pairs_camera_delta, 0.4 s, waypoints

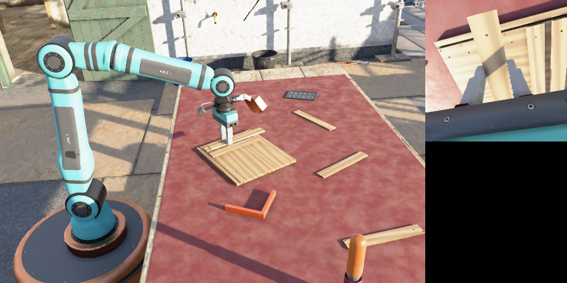R 52 -9 1457, 8 87 48, -47 -39 79, 33. Base. Camera 832, -8 -87 -49

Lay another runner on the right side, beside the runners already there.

position x=+9 y=-11 z=+42 rotation rx=+0.4 ry=-0.5 rz=-0.4 grip=-9 | base forward=+0 left=+0 turn_left=+0.0
